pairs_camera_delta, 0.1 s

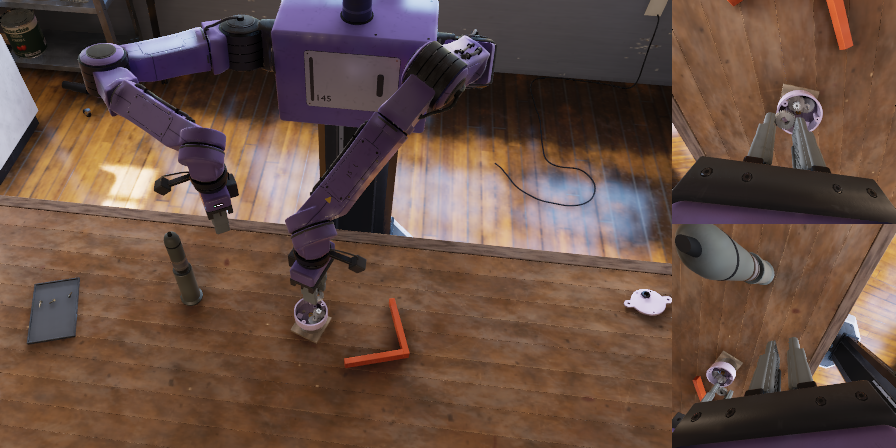R -234 -2 1258, 1 62 78, -38 -72 58, 15. L -43 135 1251, 0 62 79, -45 70 -55, 25. Base. Camera 1923, 0 -62 -79

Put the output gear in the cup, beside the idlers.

R: position x=+0 y=+0 z=+0 rotation rx=+0.1 ry=+0.1 rz=+0.0 | L: position x=-6 y=+12 z=+9 rotation rx=+0.0 ry=-2.8 rz=-3.5 grip=-6 | base forward=+0 left=+0 turn_left=+0.0
